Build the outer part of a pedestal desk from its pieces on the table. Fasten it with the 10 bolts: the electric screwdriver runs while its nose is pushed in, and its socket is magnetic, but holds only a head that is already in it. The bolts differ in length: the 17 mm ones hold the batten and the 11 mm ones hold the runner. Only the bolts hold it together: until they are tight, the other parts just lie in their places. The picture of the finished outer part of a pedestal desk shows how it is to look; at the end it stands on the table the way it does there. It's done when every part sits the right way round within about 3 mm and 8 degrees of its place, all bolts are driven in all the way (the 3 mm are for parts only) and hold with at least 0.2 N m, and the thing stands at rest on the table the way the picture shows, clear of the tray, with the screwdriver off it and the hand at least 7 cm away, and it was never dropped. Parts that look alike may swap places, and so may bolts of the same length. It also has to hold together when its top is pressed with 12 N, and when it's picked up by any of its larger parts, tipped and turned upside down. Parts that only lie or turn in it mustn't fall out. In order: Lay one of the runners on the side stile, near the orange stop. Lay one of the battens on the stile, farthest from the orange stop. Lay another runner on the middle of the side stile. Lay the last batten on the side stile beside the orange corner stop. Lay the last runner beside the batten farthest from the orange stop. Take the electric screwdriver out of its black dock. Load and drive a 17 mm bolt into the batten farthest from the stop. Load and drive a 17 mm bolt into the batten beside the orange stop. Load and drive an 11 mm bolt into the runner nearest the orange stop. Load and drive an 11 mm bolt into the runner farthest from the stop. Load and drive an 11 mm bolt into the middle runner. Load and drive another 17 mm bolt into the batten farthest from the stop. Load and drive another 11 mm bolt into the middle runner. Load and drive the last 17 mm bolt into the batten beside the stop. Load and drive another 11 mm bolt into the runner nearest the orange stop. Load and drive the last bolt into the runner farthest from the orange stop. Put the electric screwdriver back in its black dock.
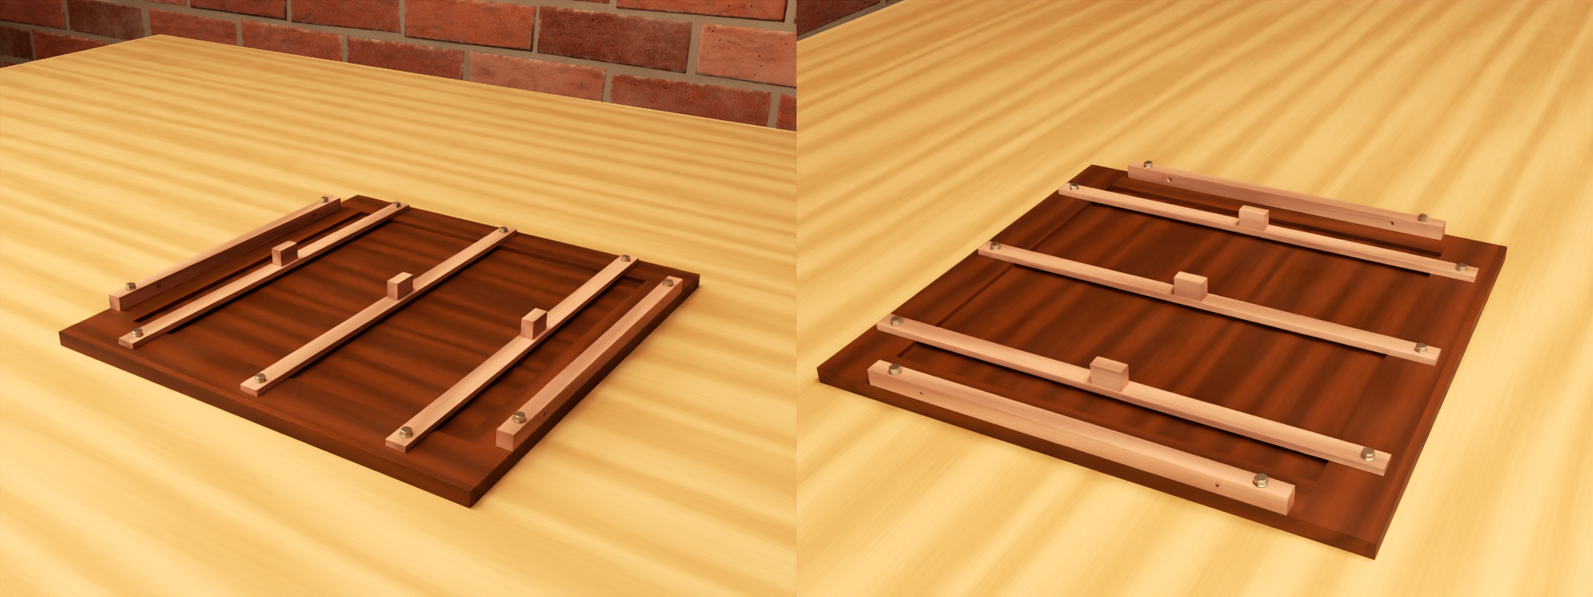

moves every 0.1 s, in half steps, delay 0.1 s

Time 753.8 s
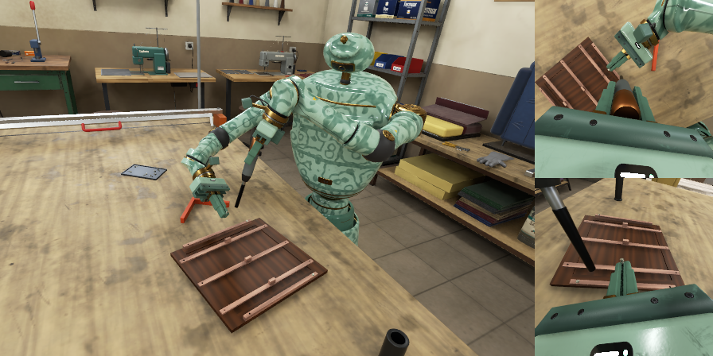C527 R481628444552540425433464435002e462611557 L496587456455589498518511598030e587571455

R495496513493500499500 L496480491495498519500
L493498494
R501498502 L495506498499500503500
L498504501
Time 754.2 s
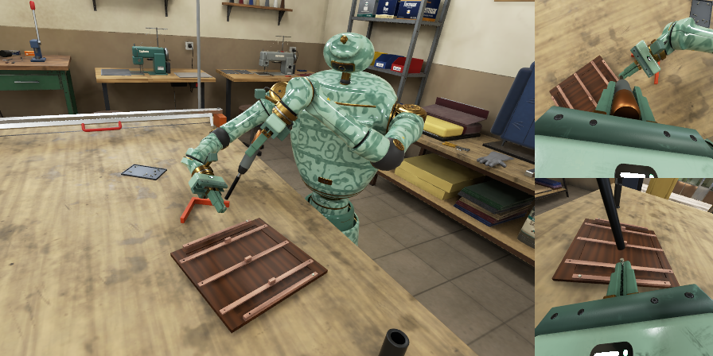C527 R480627447551535422432460438002e462613561 L496582454441581494514518598030e591575452

hold
hold
hold
hold
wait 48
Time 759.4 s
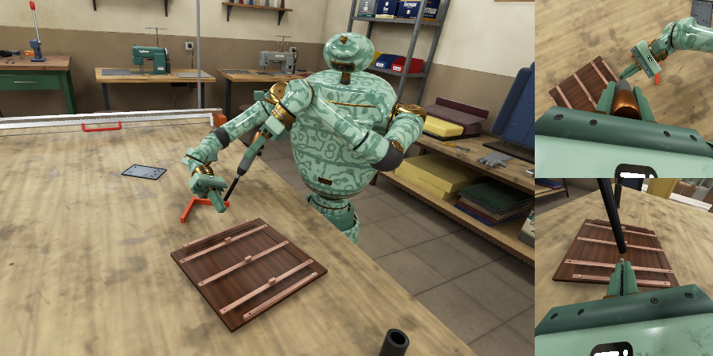C527 R480627447551535422432460438002e462613561 L495583454441580493513518598030e591575452

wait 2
L504506500
L506514498
L506514498
L506510498
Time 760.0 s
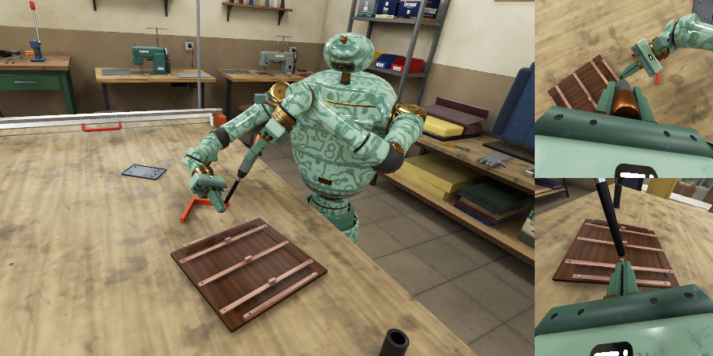C527 R480627447551535422432460438002e462613561 L496585453441580493513518598030e592577452

L504506498
L501506497
L496504495
L494500496
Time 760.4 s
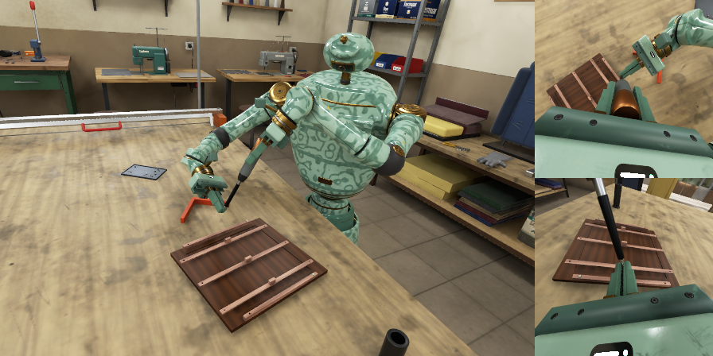C527 R480627447551535422432460438002e462613561 L496587452441580493513518597030e592579452

L501498502
L505500507
L501498502
L494494496
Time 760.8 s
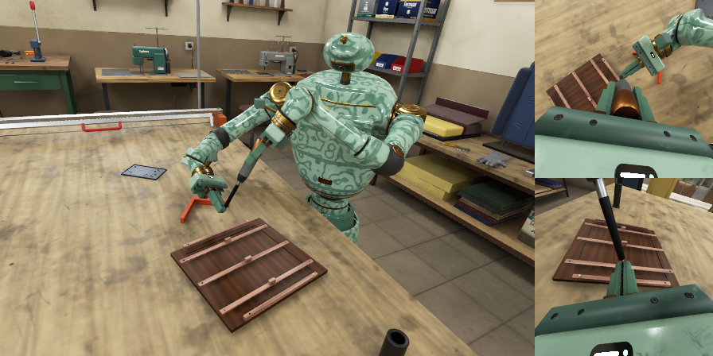C527 R480627447551535422432460438002e462613561 L496588452441580493513518597030e592579452

L498498501
R501496502 L506502508
L502500506
L495496498
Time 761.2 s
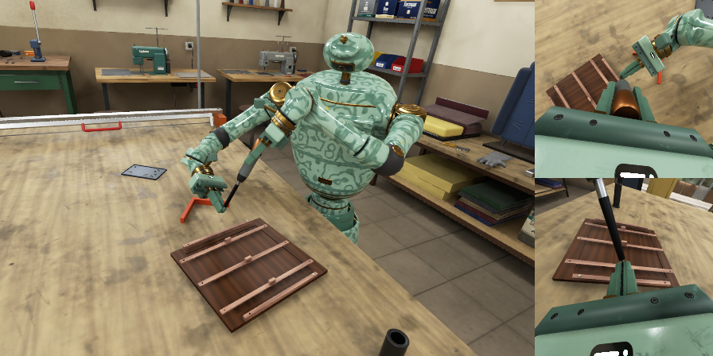C527 R480627447551535422433460438002e462613561 L496588453441580493513518597030e592579452

L498496501
L505498507
L502496506
L496492500500504500500
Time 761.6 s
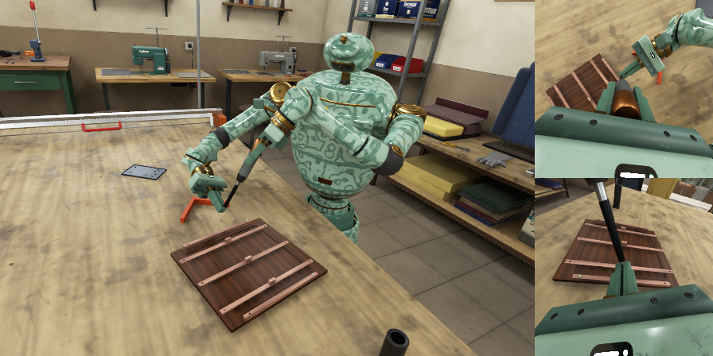C527 R480626447552535422433460438002e462613561 L495588453441580493513518597030e592579452

L496494502490524498500
L503498507477548497500
L505500507470564495500
L504500505468570492500
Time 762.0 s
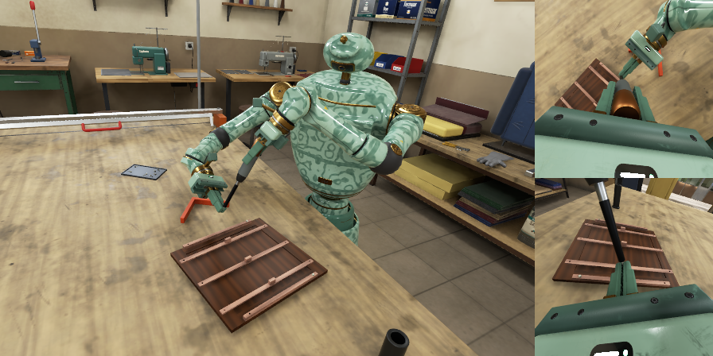C527 R480626447551535422432460438001e462613561 L495588453443582498537528589030e591578452

L502500506466574491500
L504500505466574491500
L505500502466574491500
L504500500469566494500
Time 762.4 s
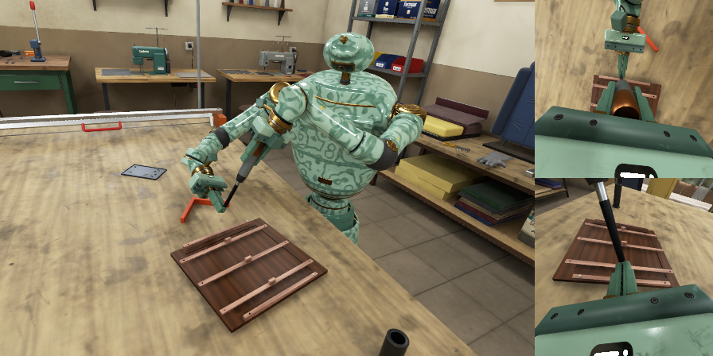C527 R480627447551535422432460438002e462613561 L496588454451587507579541546030e588576454

L503498501486530497500
L501496502503490501500
L502496499508484503500
L502498499
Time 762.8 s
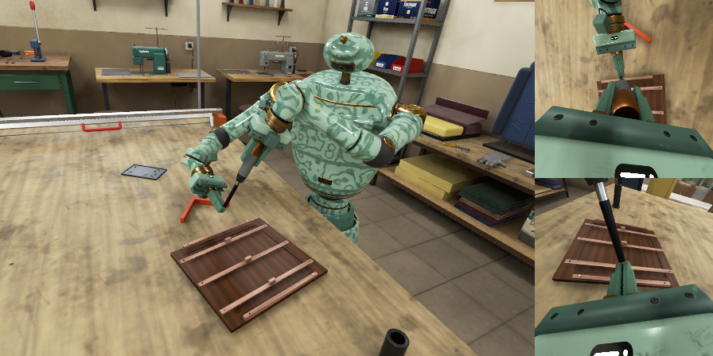C527 R480627447551535422432460438001e462613561 L496589454454588508585542531030e586574455

hold
hold
hold
hold
hold
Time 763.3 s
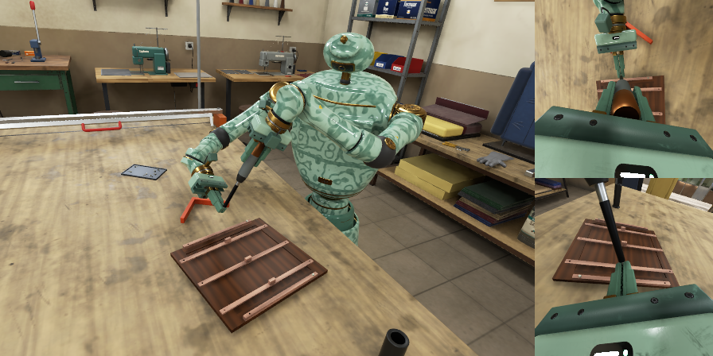C527 R480627447551535422432460438001e462613561 L496589454453588508585542532030e586575455

hold
hold
hold
hold
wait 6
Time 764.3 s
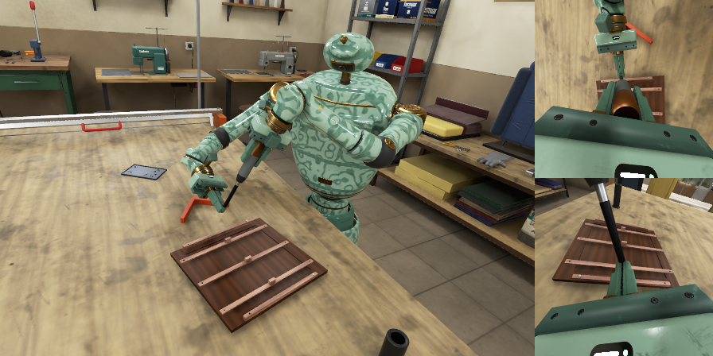C527 R480627447551535422432460438001e462613561 L496589454453588508585542532030e586575455

hold
hold
hold
hold
hold
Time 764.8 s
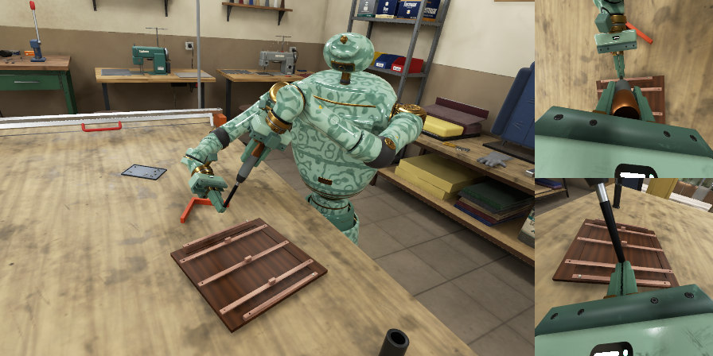C527 R480627447551535422432460438001e462613561 L496589454453588508585542532030e586575455

hold
hold
hold
hold
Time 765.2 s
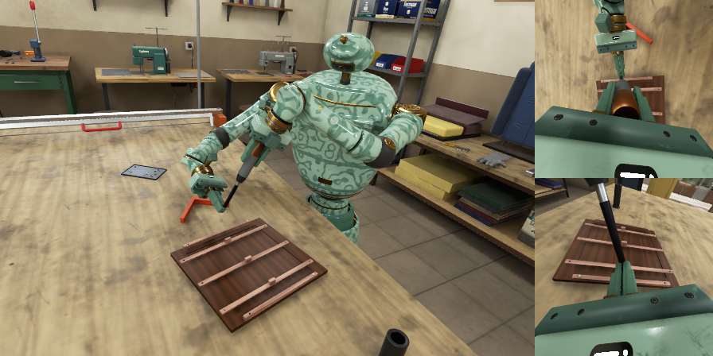C527 R480627447551535422432460438001e462613561 L496589454453588508585542532030e586575455

hold
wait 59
R501500502500500500514
R501500502500500500511
hold
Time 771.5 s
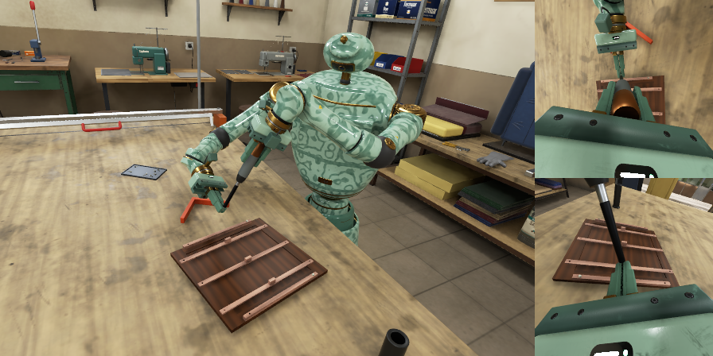C527 R480627447551535422432460438003e462613561 L496589454453588508585542532030e586575455

R502498499
R501498502 L503496501
R495496509 L505488502
R486496519499500503500 L510482504499498498500
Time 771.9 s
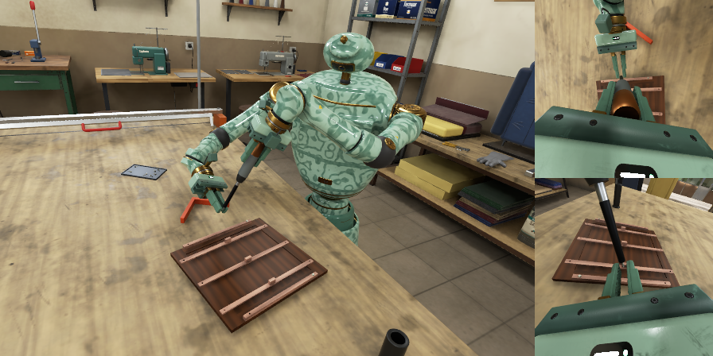C527 R480627447551535422432461438012e462613561 L496589454453588508585542532030e586575455

R477496532495494515500 L525484507502492488500
R466496543494488531500 L536494509508484477500
R459500548491480545500 L543512510513478469500
R457504547489474555500 L544532512515476463500
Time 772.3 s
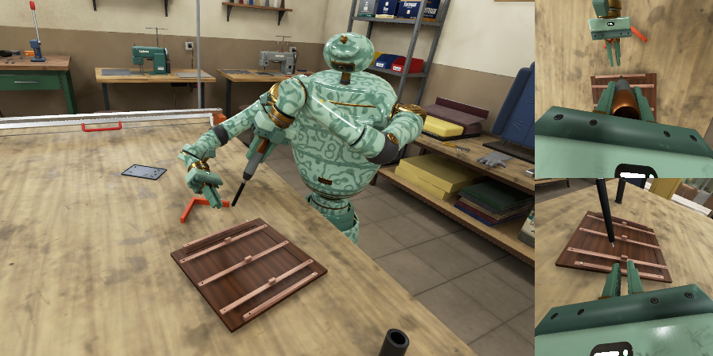C527 R474626454550539423440451436012e460610567 L501587455461592508586534539030e587570454

R456504545487472557500 L536540509517476462500
R457504547489470557500 L527536506515478468500
R458504548490466554500 L518532506510484478500
R459506548490464554496 L513528505508490488500
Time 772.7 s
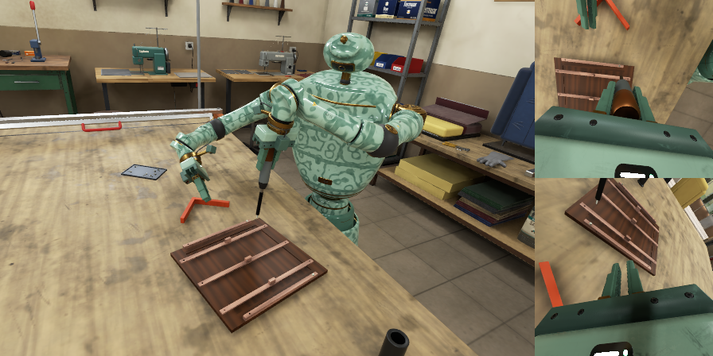C527 R464628464546553429480428434012e456606572 L508594457484598514583505556030e586566455

R458506548492462553500 L507520501
R458508548493460551500 L502510499
R456508549493458551500
R454508550493458551500 L501500502499500498500
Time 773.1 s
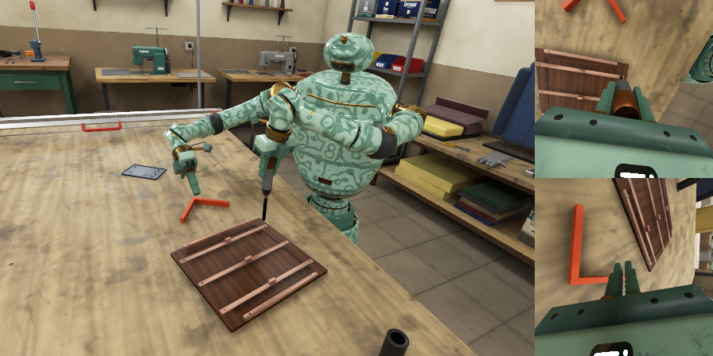C527 R455630474541566437529425440006e454602577 L510599457489598517580499559030e585568455

R456506549496456547500
R456506549497454545500 L501496502500500500500
R456506549497452545500
R456508549498450542500
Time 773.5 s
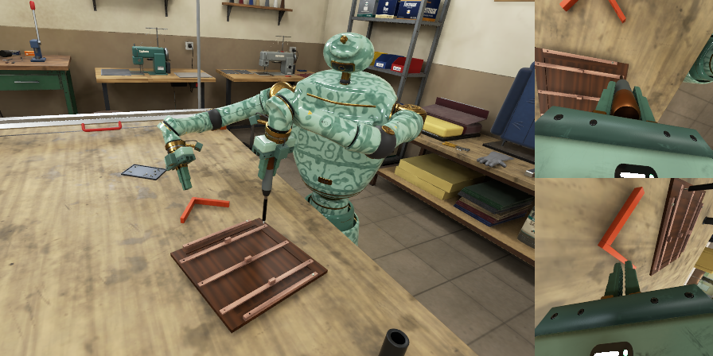C527 R444632485535577447571441461006e453598580 L509600457489598517580498560030e585568456

R456508549500448541500
R455504547501448539500
R457504547502448536500
R456504549502446536500
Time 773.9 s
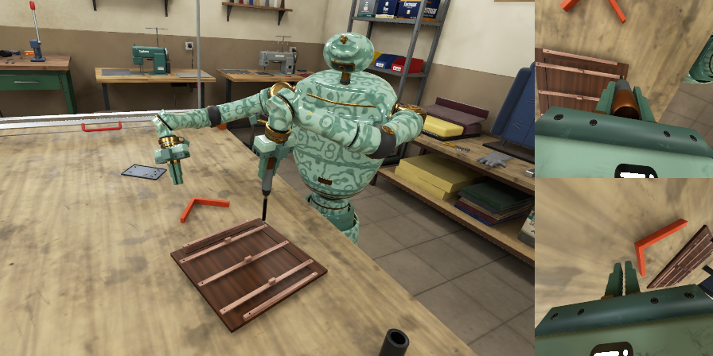C527 R433633495528587458594467495006e452595582 L509600457489598517580498559030e585568456

R455504552504444535500
R455504552507444532500
R454504550508442529500
R454504550507440527500
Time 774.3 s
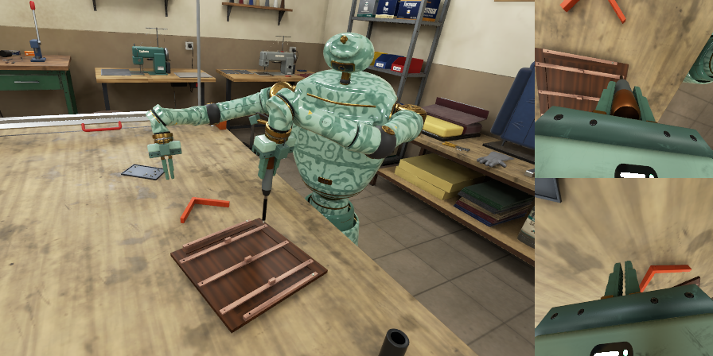C527 R423634506519594471593492535006e451593583 L509600457489598517580498559030e585568456

R456504549509440527500
R456504549510440524500
R453504548511440521500
R453506548513440521500
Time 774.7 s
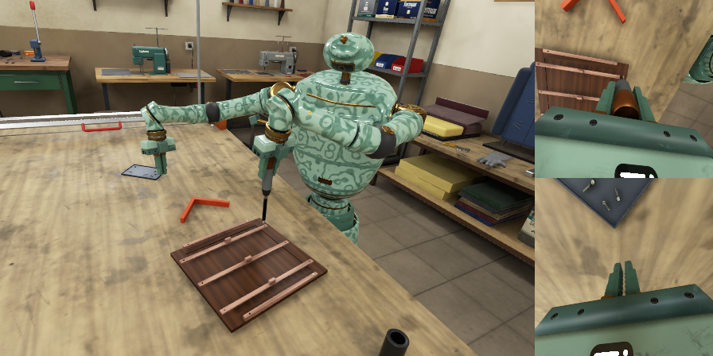C527 R413635516511598484569504573006e451592583 L509600457489598517580498559030e585568456

R458510544514444518500
R464514537513452514500
R471516530510464509500
R479518522507476506500
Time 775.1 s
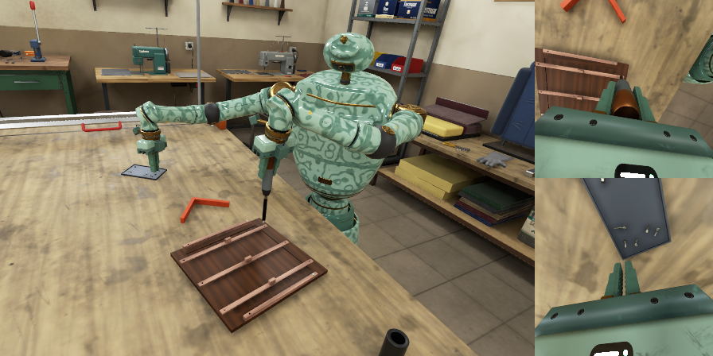C527 R403638525503600496532503595006e451593581 L509600457489598517580498559030e585568456

R489518511504488505500
R498514505
R501506502
hold
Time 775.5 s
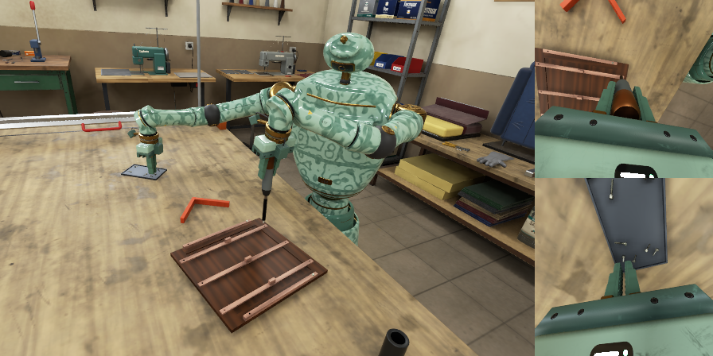C527 R400642528500600500521500598006e451594581 L509600457489598517580498559030e585568456

hold
hold
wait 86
L503498501
L506500498
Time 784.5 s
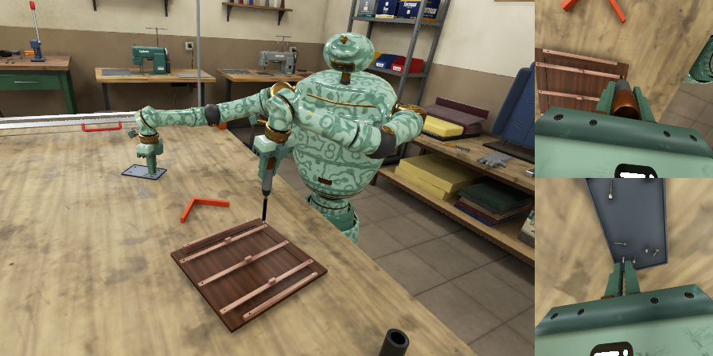C527 R400642528500600500521500598006e451594581 L509600457489598517580498559030e585568456

R501500502500498500503 L507504497
R502502499 L506504498
R502506499 L504502498
R503508501 L502500499
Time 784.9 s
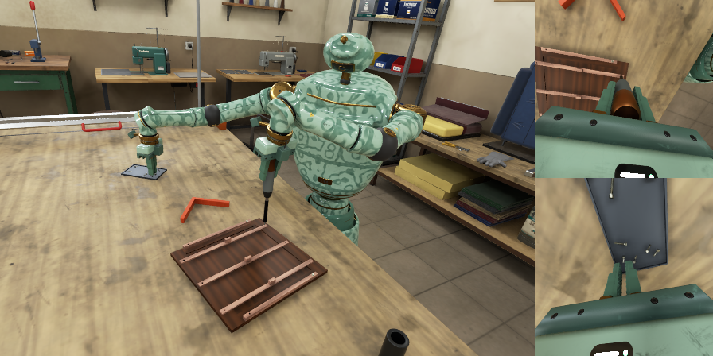C527 R401642528500600500521500598009e451594581 L510601456489598517580498559030e586569455

R503508503500498500500 L500500500
R503506501 L501500502
R502506499 L503502501
R503508501 L503502501
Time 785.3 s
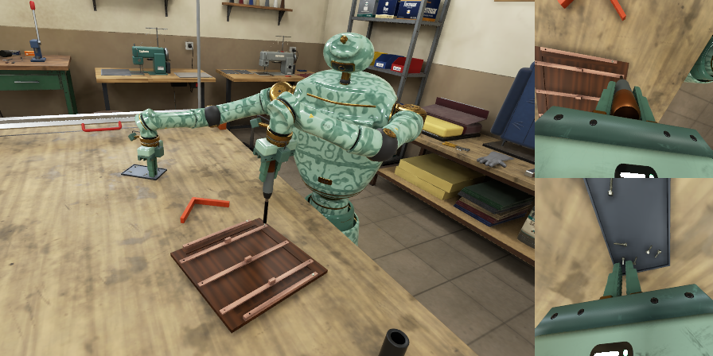C527 R401645528500600500520500598009e452595581 L510602456489598517580498559030e586569455

R503508501 L501502502
R501498502 L501496502
hold
hold
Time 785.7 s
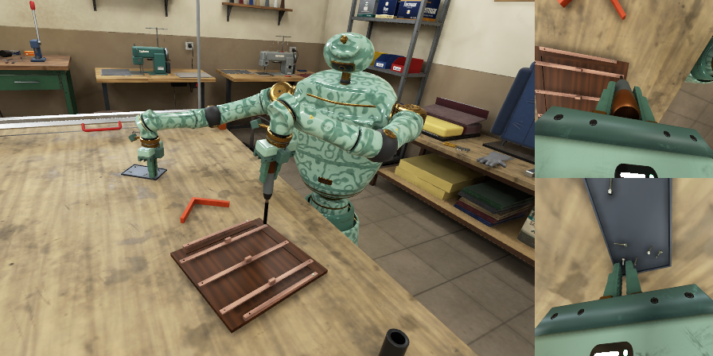C527 R401645528500600500520500598009e452596581 L511602456489598517580498559030e586570455

R503498501
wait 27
L501498502
L501500502
L501502502
L503502501
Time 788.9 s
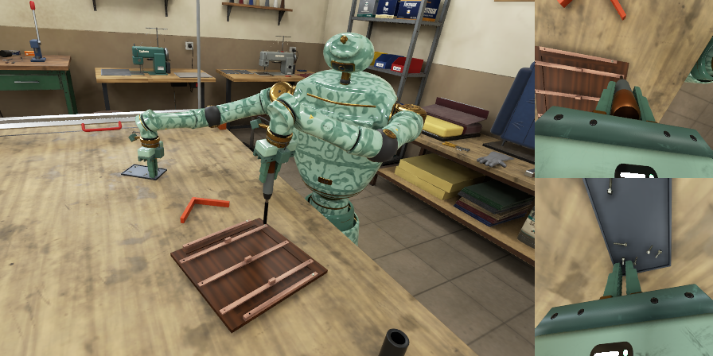C527 R401645528500600500520500598009e452596581 L511602456489598517580498560030e586570455

L502502499
L500502500
hold
hold
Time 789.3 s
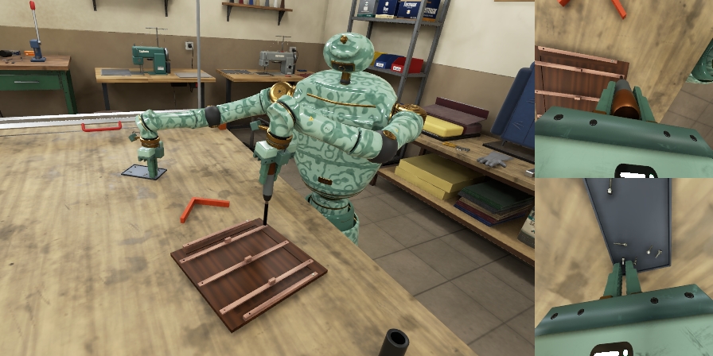C527 R401645528500600500520500598009e452596581 L510603456489598517580498559030e586571455

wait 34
L500498504
L499498509
L501500506
L503502497
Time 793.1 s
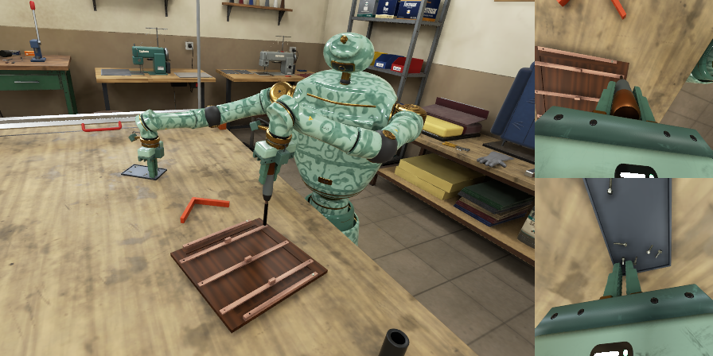C527 R401645528500600500520500598009e452596581 L510604457490598517580499560030e586571455

L504502494
L504500494
L502500495
L504502494
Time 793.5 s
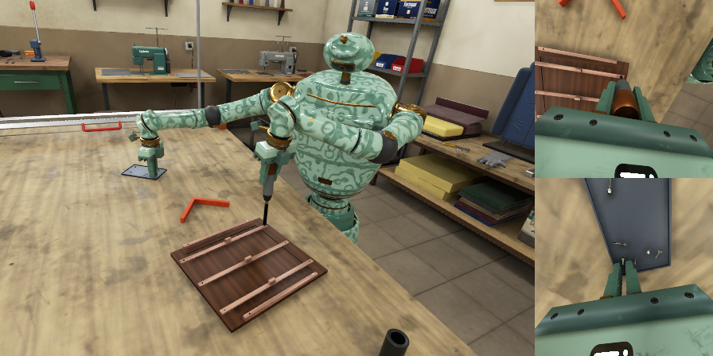C527 R401645528500600500520500598009e452596581 L511604456489598518580498559030e587571454

L506502498
L508500503
L502500504
L497502503
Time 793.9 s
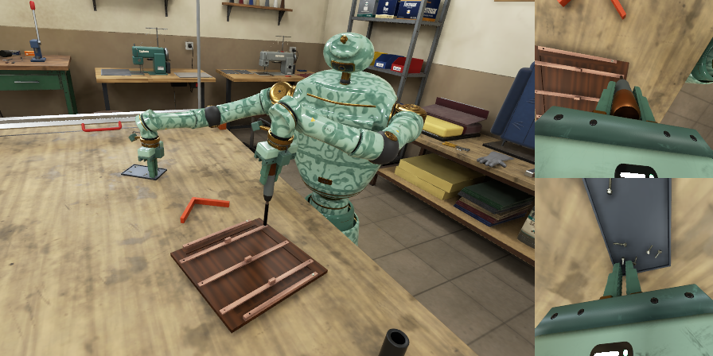C527 R401645528500600500520500598009e452596581 L511604456488598518580499559030e588571454

L494500502
L494500502
L494500502
hold
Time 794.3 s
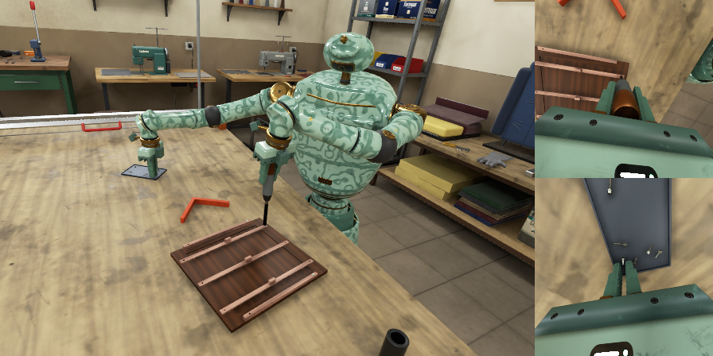C527 R401645528500600500520500598009e452596581 L510604456490598517580498559030e586570455

L497500499
L500500496
L503500497
L505500502
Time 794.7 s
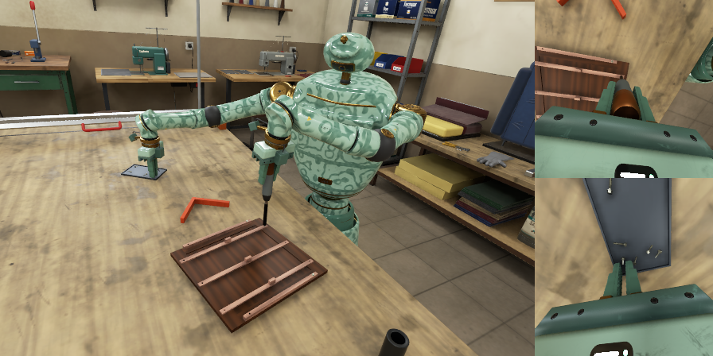C527 R401645528500600500520500598009e452596581 L510604456490598518580497559030e585570456

L504500505
L504500505
L504500505
L506500504
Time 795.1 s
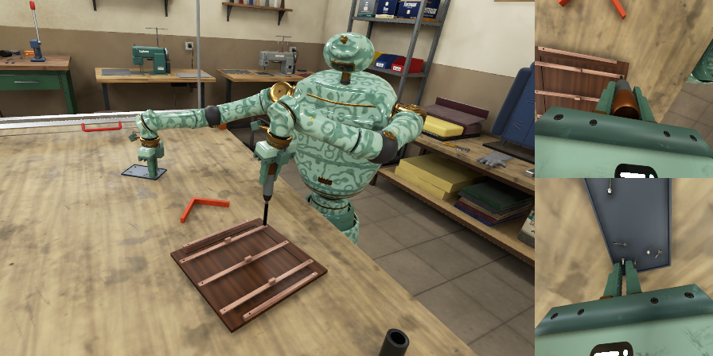C527 R401645528500600500520500598009e452596581 L511604456489598517580499559030e587571454

L503500501
L497500499
L497500499
hold
